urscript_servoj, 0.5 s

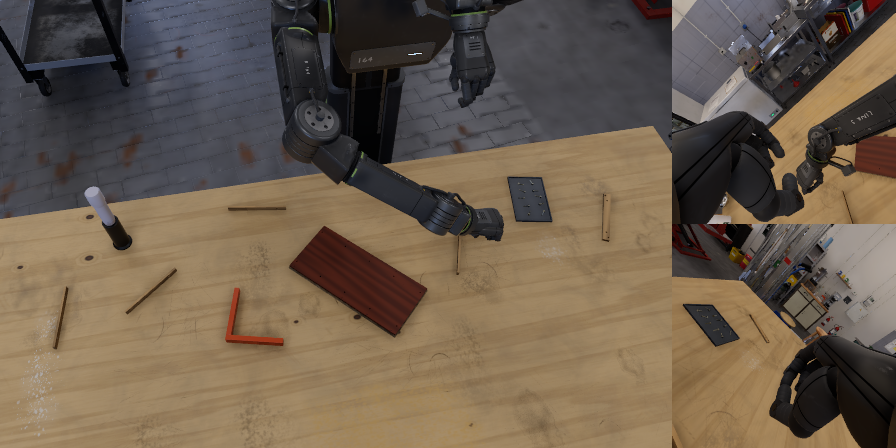R joints 83 8 -110 69 -37 32 111, 513 136 183, -1 25 -97, -7 96 25, 0, tips 15 35 86, 17 44 87, 6 37 59, -8 34 53, -18 33 48. L joints 141 30 -101 119 99 -81 88, 410 39 509, 0 0 -100, -100 0 0, 11, tips 14 -23 90, 14 -56 92, 5 -36 62, -9 -34 55, -18 -32 50. Torso joints 782. Base. Camera 1083 -317 1200, -54 11 -84, 19 98 1
servoj([1.4566, 0.1411, -1.9155, 1.1981, -0.6474, 0.5605, 1.9355]) # right
rq_move(255) # right
set_thumb([0.015, 0.035, 0.086]) # right
set_index([0.017, 0.044, 0.087]) # right
set_middle([0.006, 0.037, 0.059]) # right
set_ring([-0.008, 0.034, 0.053]) # right
set_little([-0.018, 0.033, 0.048]) # right
servoj([2.4574, 0.5169, -1.7590, 2.0811, 1.7210, -1.4122, 1.5336]) # left
rq_move(221) # left
set_thumb([0.014, -0.023, 0.090]) # left
set_index([0.014, -0.056, 0.092]) # left
set_middle([0.005, -0.036, 0.062]) # left
set_ring([-0.009, -0.034, 0.055]) # left
set_little([-0.018, -0.032, 0.050]) # left
set_torso([0.782])
set_base([0.000, 0.000, 0.0000])

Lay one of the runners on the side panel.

servoj([1.0828, 0.3444, -1.6233, 1.4152, -0.6181, 0.3235, 1.6017]) # right
rq_move(238) # right
set_thumb([0.014, 0.026, 0.090]) # right
set_index([0.015, 0.052, 0.091]) # right
set_middle([0.005, 0.037, 0.062]) # right
set_ring([-0.008, 0.034, 0.055]) # right
set_little([-0.018, 0.033, 0.050]) # right
rq_move(220) # left
set_index([0.014, -0.056, 0.091]) # left
set_middle([0.005, -0.036, 0.063]) # left
